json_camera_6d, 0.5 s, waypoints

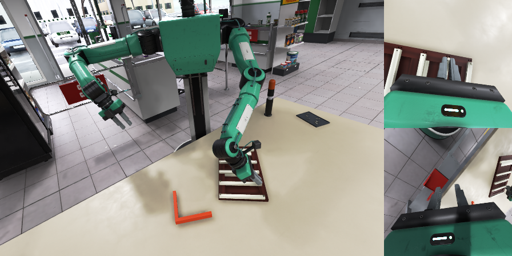R -323 -16 915, 51 72 48, 86 -43 -27, 33. L 261 205 737, 68 64 35, -10 55 -83, 6. Base. Camera 643, -11 -83 -55
{"right": {"position": [-0.323, -0.016, 0.915], "rotation": [-0.008, -0.549, 0.836, 0.861, -0.428, -0.273], "gripper": 0.033}, "left": {"position": [0.261, 0.205, 0.737], "rotation": [0.723, -0.531, -0.442, -0.098, 0.554, -0.826], "gripper": 0.006}, "base": [0.000, 0.000, 0.000]}

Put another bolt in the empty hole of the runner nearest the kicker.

{"right": {"position": [-0.323, -0.016, 0.915], "rotation": [-0.008, -0.549, 0.836, 0.861, -0.428, -0.273], "gripper": 0.032}, "left": {"position": [0.261, 0.207, 0.739], "rotation": [0.723, -0.530, -0.442, -0.099, 0.554, -0.826], "gripper": 0.006}, "base": [0.000, 0.000, 0.000]}
